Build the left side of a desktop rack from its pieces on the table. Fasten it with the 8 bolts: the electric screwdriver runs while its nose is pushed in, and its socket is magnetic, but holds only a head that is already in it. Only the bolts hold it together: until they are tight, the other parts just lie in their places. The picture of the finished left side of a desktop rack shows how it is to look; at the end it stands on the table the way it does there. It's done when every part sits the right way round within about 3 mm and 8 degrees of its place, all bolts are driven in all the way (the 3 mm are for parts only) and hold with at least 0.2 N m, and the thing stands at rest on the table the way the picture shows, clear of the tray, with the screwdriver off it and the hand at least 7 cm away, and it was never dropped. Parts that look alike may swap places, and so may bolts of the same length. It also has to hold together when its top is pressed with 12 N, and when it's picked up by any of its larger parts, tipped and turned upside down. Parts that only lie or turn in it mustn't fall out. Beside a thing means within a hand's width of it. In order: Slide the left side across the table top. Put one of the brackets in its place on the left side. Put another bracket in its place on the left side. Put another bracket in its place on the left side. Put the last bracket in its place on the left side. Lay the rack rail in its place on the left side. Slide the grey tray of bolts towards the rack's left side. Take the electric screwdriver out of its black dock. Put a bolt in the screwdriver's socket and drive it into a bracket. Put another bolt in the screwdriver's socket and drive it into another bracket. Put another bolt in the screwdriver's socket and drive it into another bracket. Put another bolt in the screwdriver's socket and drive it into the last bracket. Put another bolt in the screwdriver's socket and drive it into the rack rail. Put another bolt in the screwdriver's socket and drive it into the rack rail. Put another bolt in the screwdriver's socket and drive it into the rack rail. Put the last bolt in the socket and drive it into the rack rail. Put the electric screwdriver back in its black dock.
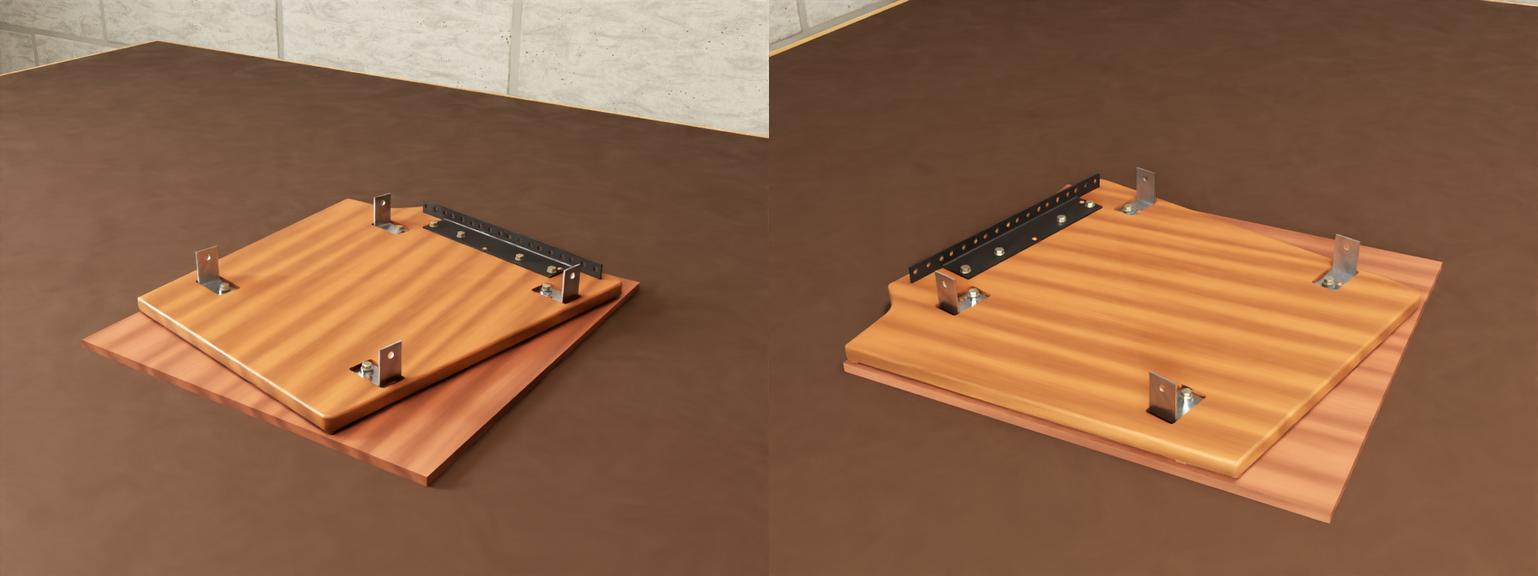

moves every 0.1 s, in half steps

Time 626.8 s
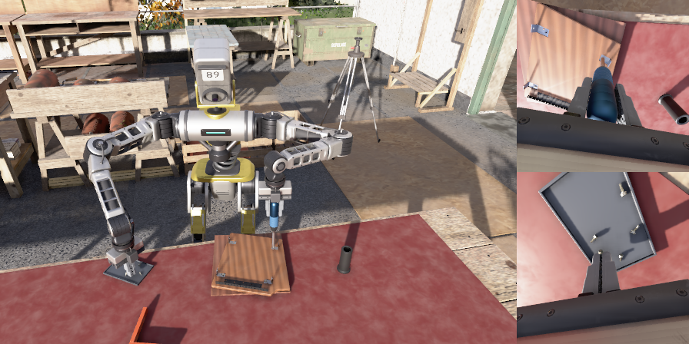C532 R392746476500600500562500579001e363655532 L517707508501600501600499501032e577655547

R500498500 L498500498
hold
hold
hold
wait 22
R500496500 L500500500
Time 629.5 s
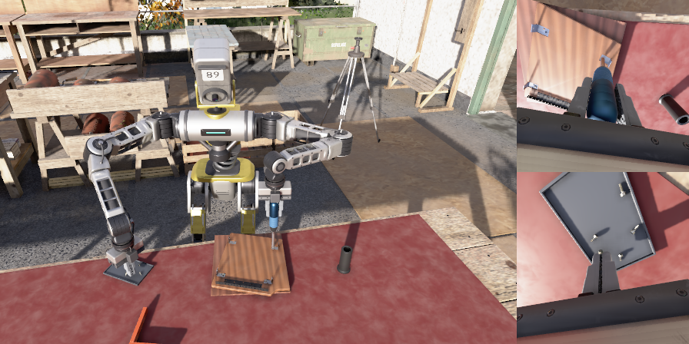C532 R392746476500600500562500579001e363655532 L517707508501600501600499501032e577655546

R500488500 L502500498
R502478502500496498500
R507468503501486496500 L501500504
R513466505500470490500 L499500506
R526472506496450482500 L496498501
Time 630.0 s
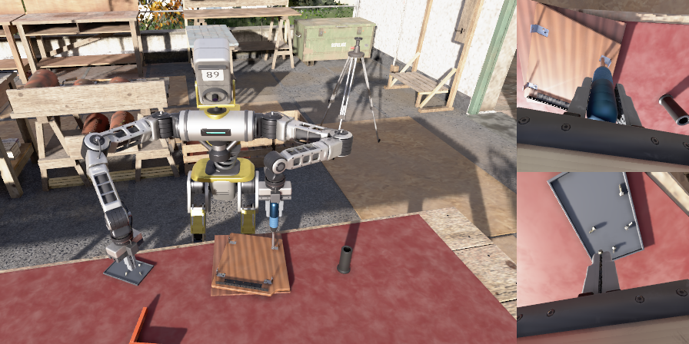C532 R394740476504600500552498585001e361653534 L517707508501600501600499501032e577655547

R537482510492432475500
R542490513487416470500 L503500497
R546494514480408468500 L506500501
R549494516474408467500 L499500504
R549494516470410466500
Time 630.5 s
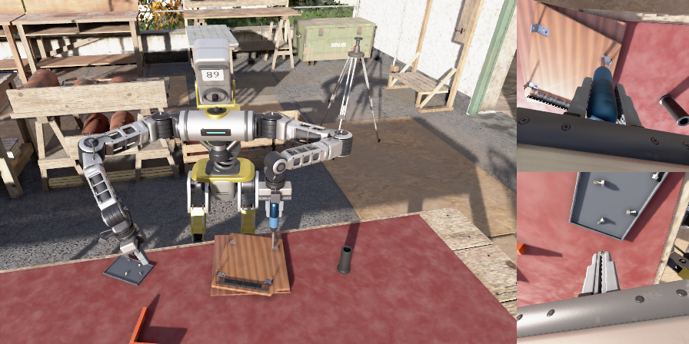C532 R407736480535594499471512595001e355658539 L517708508500600500600500502032e577655547

R547494516463412465500 L498498498
R549494516455414465500 L501498496
R548496514449416466500 L504500501
R544496515445420467500 L501500506
R545496517441424466500 L497500503
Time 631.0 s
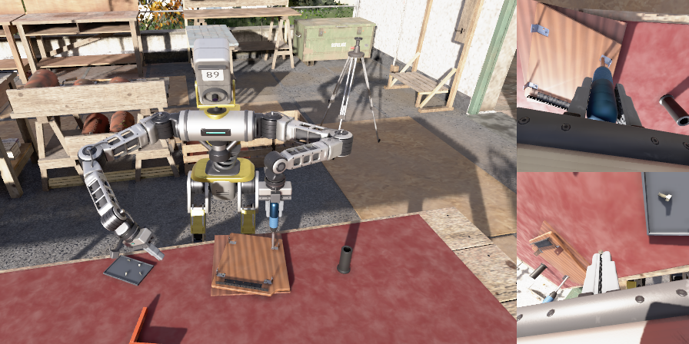C532 R420735485563577500427560534001e351669544 L517708508500600500600500502032e577656547

R545494517437428465500 L496500499
R544494515431432466500 L501500496
R544492515427436467500 L503500497
R545494517423442466500 L501500504
R545496517418446465500
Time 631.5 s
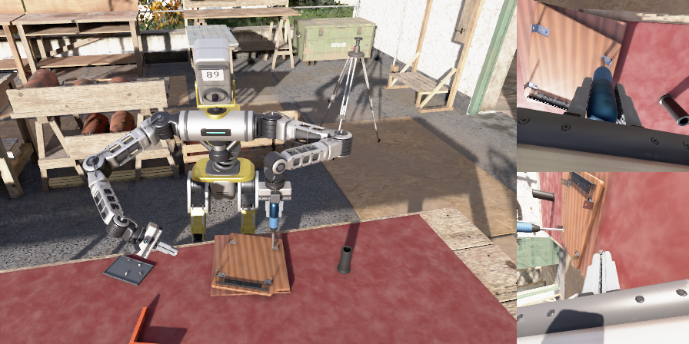C532 R432733489585553500455572447001e351682549 L517708508501600500600499501032e577656547

R544496515416452466500 L498502500
R546494512414458466500
R544494515412464467500e520554514
R544494515419472469500
R545494510435480476500
